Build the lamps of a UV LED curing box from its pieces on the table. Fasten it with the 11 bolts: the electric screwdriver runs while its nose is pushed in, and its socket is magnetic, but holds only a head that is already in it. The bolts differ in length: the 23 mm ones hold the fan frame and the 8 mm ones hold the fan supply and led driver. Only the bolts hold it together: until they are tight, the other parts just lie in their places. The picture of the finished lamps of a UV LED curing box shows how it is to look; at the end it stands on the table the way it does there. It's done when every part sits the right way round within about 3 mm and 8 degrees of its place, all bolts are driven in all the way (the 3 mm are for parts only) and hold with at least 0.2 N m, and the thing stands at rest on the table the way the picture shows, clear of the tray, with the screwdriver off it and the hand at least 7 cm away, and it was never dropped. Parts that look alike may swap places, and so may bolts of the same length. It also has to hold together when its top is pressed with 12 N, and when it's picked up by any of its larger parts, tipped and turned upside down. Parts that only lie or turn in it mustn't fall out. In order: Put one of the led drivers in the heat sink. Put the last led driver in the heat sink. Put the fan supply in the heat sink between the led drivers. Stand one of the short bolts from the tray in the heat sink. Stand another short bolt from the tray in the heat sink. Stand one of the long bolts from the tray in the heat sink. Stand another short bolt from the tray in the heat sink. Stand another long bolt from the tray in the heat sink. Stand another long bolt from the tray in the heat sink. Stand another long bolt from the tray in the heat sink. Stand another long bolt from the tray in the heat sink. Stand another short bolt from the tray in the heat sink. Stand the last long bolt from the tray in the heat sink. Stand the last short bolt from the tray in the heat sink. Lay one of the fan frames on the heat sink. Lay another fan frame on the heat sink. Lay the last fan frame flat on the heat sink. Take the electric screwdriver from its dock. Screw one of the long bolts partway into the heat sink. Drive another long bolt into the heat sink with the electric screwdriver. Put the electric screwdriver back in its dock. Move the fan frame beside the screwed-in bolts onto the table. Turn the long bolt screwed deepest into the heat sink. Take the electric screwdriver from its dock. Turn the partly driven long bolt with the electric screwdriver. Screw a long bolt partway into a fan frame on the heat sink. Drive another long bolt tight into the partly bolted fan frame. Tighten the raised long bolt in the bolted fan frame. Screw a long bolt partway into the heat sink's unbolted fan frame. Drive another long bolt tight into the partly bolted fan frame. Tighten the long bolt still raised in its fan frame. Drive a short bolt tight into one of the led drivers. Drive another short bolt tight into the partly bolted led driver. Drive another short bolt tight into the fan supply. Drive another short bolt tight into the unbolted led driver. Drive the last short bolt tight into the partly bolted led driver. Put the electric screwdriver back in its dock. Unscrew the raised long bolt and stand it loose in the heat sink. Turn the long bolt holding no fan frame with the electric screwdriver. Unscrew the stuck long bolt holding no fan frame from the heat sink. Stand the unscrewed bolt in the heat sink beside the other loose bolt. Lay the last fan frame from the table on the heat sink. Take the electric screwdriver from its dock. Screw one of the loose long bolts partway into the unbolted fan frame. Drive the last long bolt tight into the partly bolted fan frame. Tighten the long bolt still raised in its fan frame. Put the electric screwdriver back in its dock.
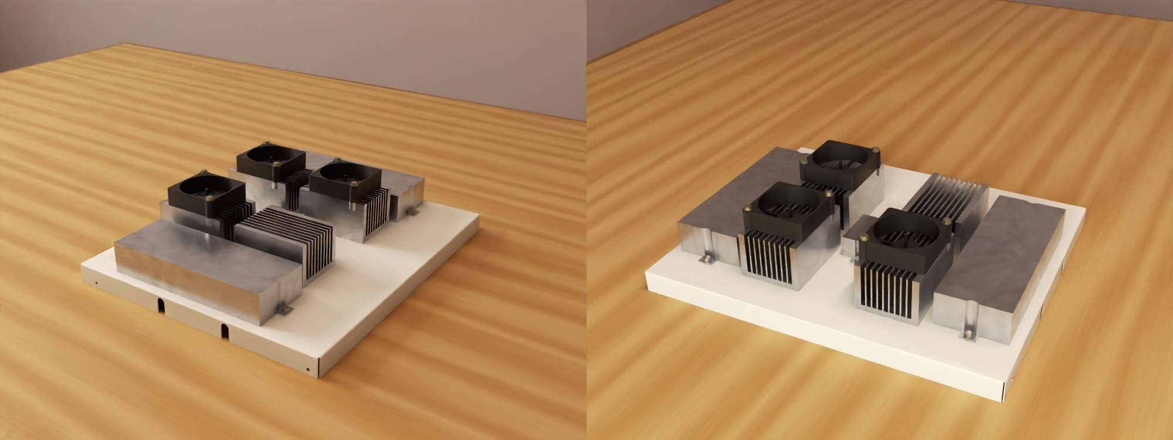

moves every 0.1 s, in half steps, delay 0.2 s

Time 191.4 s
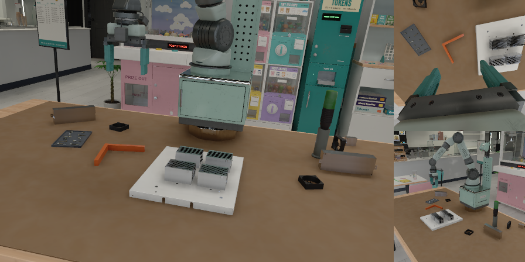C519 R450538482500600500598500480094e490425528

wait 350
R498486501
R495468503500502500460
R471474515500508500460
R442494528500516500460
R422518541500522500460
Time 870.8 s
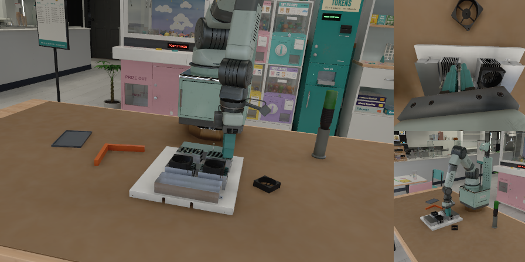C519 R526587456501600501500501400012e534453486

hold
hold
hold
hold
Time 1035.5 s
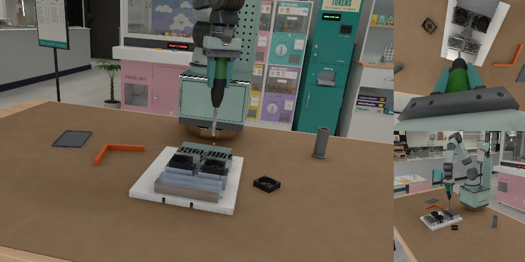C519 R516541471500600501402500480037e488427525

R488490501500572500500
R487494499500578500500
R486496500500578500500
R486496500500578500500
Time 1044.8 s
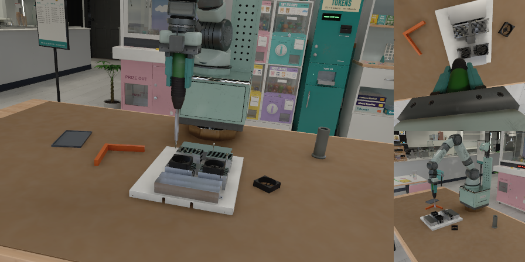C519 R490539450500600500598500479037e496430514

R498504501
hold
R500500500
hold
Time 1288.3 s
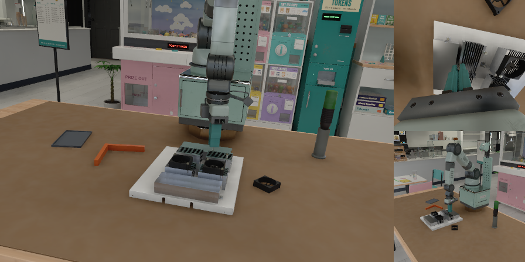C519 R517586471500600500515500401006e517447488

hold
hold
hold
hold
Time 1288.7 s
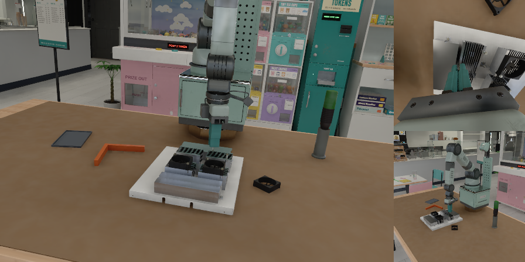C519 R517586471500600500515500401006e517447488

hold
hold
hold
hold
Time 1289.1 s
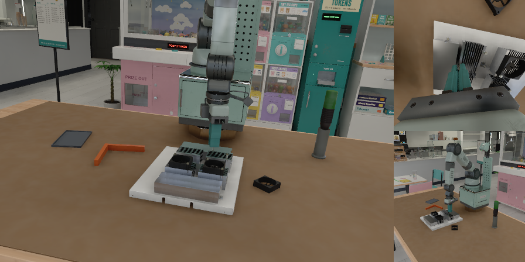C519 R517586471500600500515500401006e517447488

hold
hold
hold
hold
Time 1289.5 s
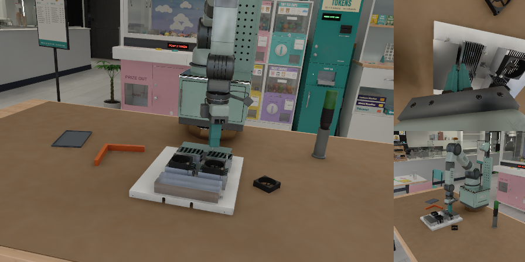C519 R517586471500600500515500401006e517447488

hold
hold
hold
hold
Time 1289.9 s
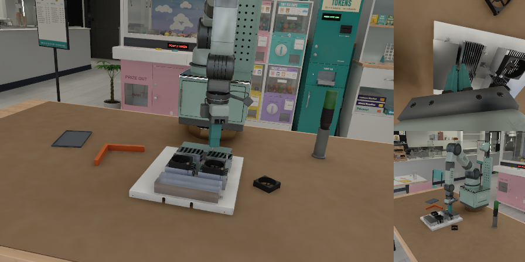C519 R517586471500600500515500401006e517447488

hold
hold
hold
hold
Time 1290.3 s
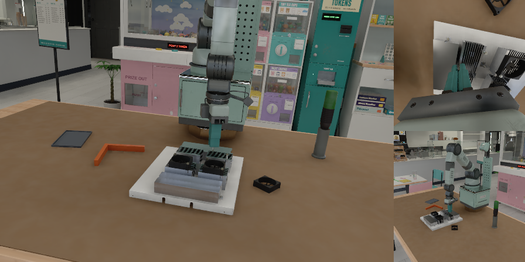C519 R517586471500600500515500401006e517447488

hold
hold
hold
hold
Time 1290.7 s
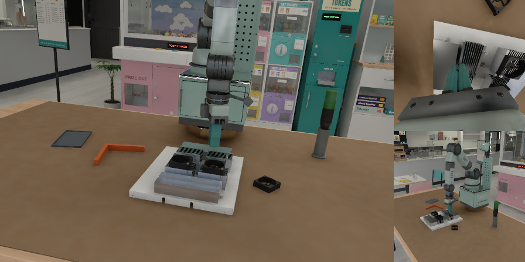C519 R517586471500600500515500401006e517447488

hold
R500498500498498501500
R500498500498484501500
R500498500500468500500
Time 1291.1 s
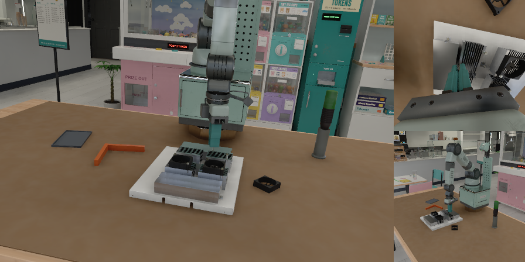C519 R517586471500600500516500401006e517447488

R500498500501450502500
R500498500500434500500
R500498500500416500500
R500498500500402500500
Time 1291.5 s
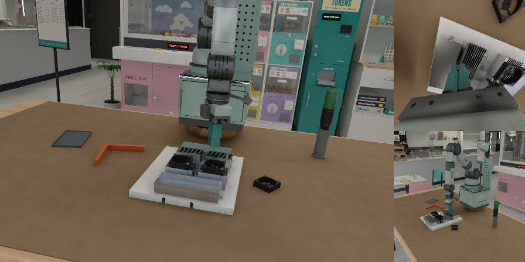C519 R517586471500600500542500409006e517447488

R500498500500396500500
R499498498500394500500
R499498498500394500500
R499498498500396500500
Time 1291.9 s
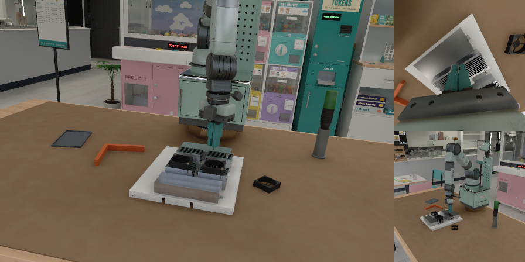C519 R517586471500600500590500457006e514447488

R502498499500398500500e474500501
R502498499500396500500
R500498500500394500500
R500498500499394498500
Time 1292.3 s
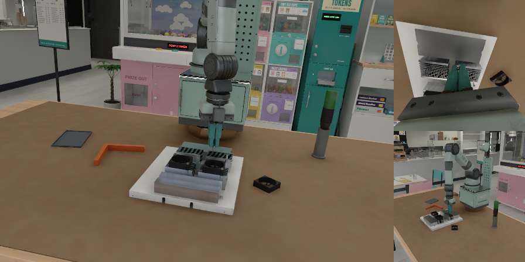C519 R517586471500600500595500530006e509448487

R500498500499396498500
R502498499500396500500
R502498499500396500500
R502498499499398498500
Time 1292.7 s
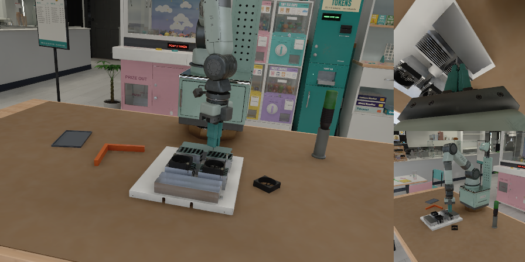C519 R517586471500600500548500588006e502449487

R500498500499394498500
R501498502500394500500
R501498502500396500500
R501498502500398500500
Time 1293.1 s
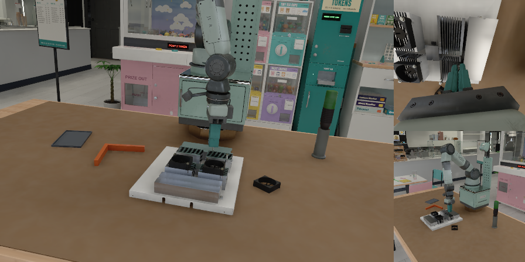C519 R517586470499600500475500597006e495450487

R501498502502396499500
R501498502502396499500
R499498503502394499500
R499498503500398500500
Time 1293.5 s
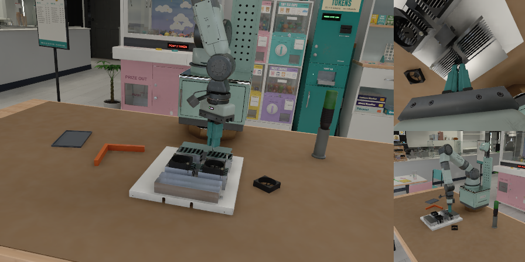C519 R517586470499600500417499555006e488453488

R498498501500410500500
R498498501502426499500e475510502
R498498501502446499500
R501498502500464500500
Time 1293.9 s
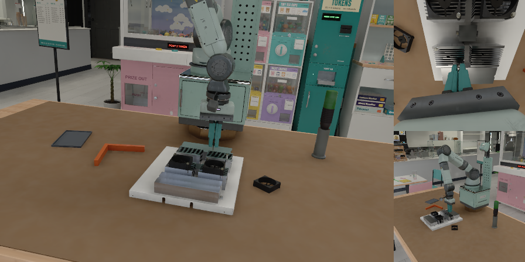C519 R517586470500600500400500490006e483455488

R501498502501482502500
hold
hold
hold
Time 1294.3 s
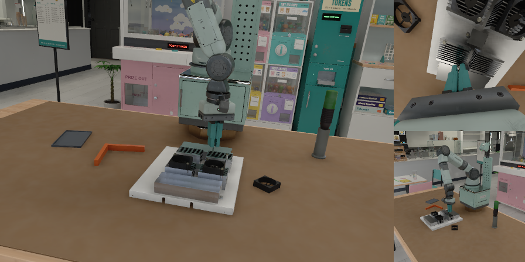C519 R517586470499600500405499468006e482455488

hold
hold
hold
hold
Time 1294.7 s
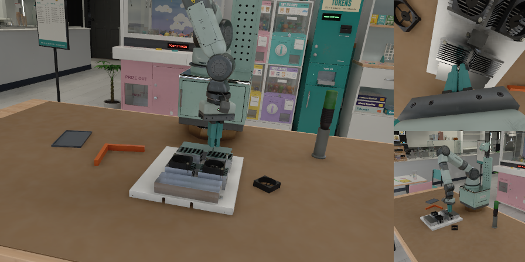C519 R517586470499600500405499468006e482455488

hold
R498498501500500500514
R498498501500500500505
hold
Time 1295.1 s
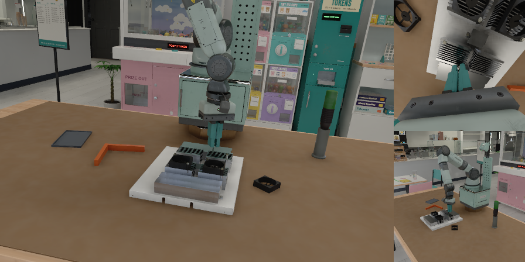C519 R517586470499600500405499468006e482455488

hold
R500500500500506500500
R500500500500518500500
R501500502500534500500
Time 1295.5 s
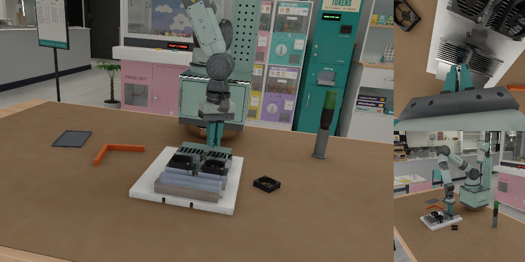C519 R517586471499600500405499468011e482455488

R501500502500552500500
R500500500500568500500
R500500500500586500500e512494499
R500500500500598500500
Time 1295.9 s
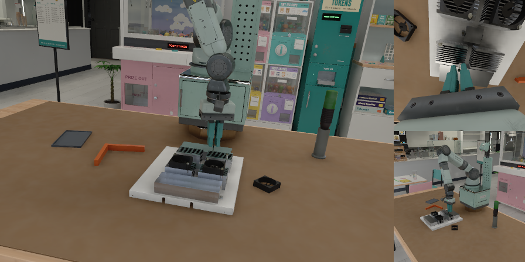C519 R517586471499600500400499496011e485454488

R500500500500604500500
R502500499500602500500
R500500500500602500500
R500500500500604500500
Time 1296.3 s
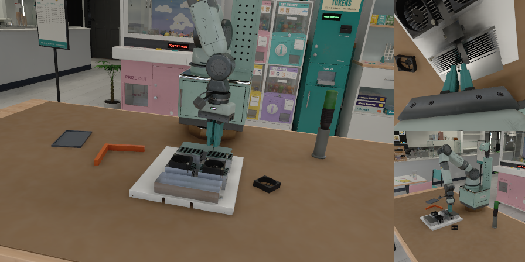C519 R517586471499600500420500561011e489452488

R500500500500606500500
R499500498500602500500
R500502500500602500500
R500502500500604500500
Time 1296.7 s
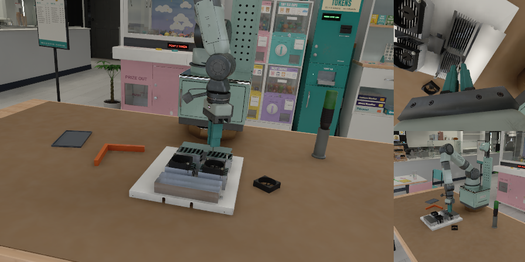C519 R517586471500600500483500598011e497450488

R501500502500604500500
R498500501500602500500
R500500500500604500500
R500500500500602500500
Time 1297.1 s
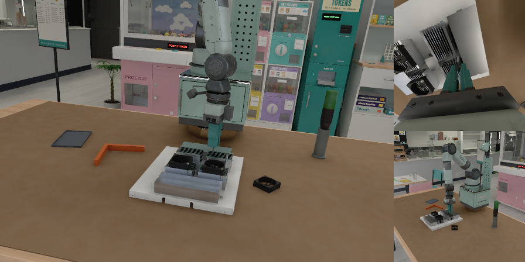C519 R517586471500600500554500584011e505448488

R500500500500602500500
R500500500500600500500
R500500500500602500500
R500500500500604500500
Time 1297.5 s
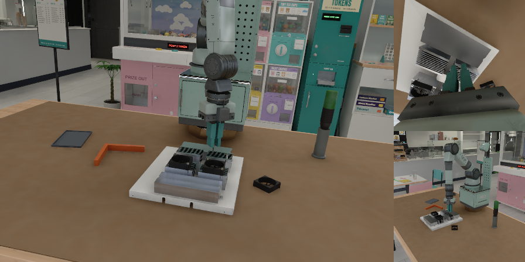C519 R517586471500600500596500526011e511447488

R500500500500602500500
R500500500500602500500
R500500500500602500500
R500500500500602500500
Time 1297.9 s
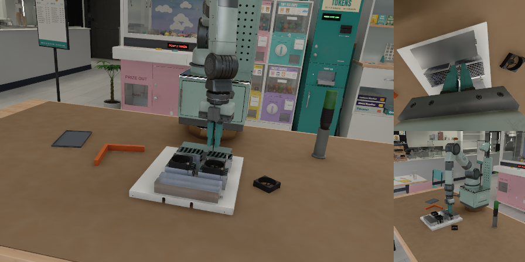C519 R517586471500600500589500455011e515447488

R500500500500602500500
R501500502500602500500
R500500500500604500500
R500500500500602500500
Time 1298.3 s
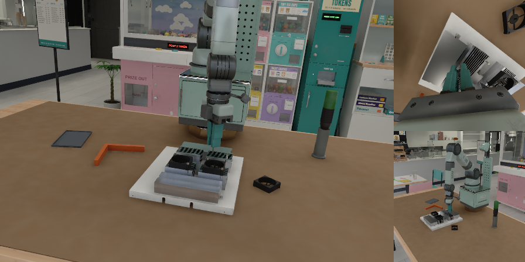C519 R517586471500600500535500406011e518447488

R500500500500602500500
R500498500500602500500
R500498500500602500500e508500502
R500500500498598501500
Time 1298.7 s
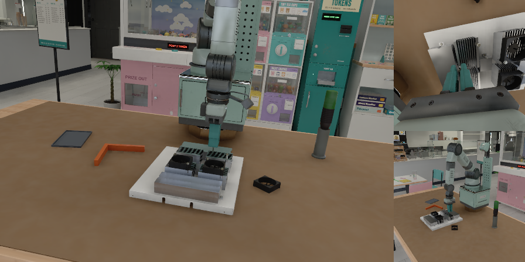C519 R517586471500600501463501407011e520447488

R502500499500586500500
R500500500500572500500
R500500500500564500500
R500500500500550500500
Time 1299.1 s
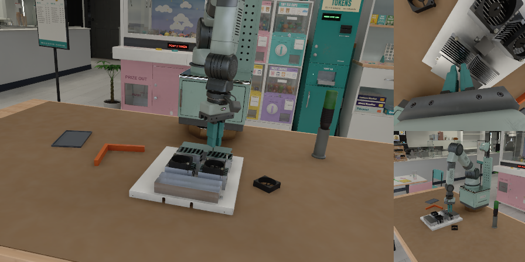C519 R517586470500600500414500450011e523447488

R500500500500528500500
hold
hold
hold
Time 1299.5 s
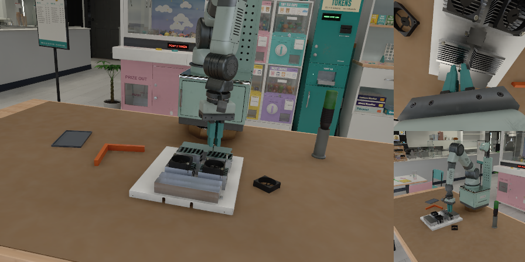C519 R517586471500600500402500478011e524447488

hold
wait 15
R499498498500500500489
hold
hold
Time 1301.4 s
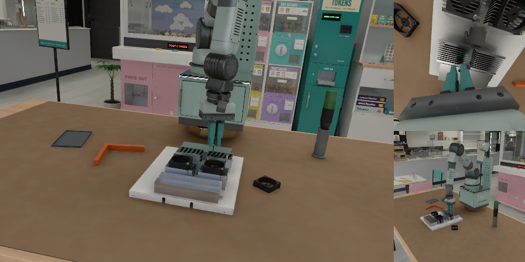C519 R517586471500600500403500477011e524447488

hold
R500500500500494500500
R500500500500480500500
R500500500500464500500
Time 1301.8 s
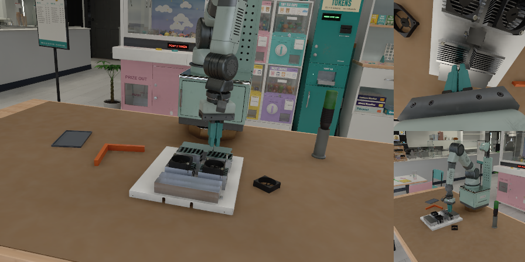C519 R517585470500600500403500477006e524447488

R500500500500448500500
R500500500500430500500
R500500500500412500500
R500500500500402500500
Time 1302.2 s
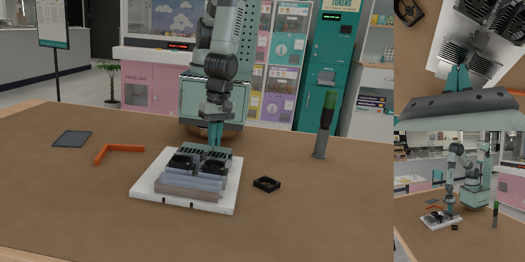C519 R517585470500600500414500450006e523447488

R500500500500398500500
R499500498499396498500
R499500498500396500500
R499500498500398500500
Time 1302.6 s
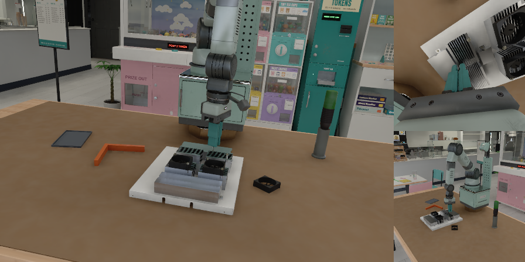C519 R517585471500600500467500406006e519447488

R499500498500398500500
R497500499500400500500
R498500501498396501500
R498500501498396501500
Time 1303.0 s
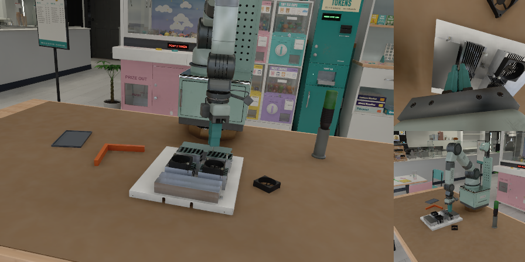C519 R517585471500600501539500408006e516447488

R497500499500398500500
R497500499500400500500
R499500498500398500500
R500500500498396501500e480502499
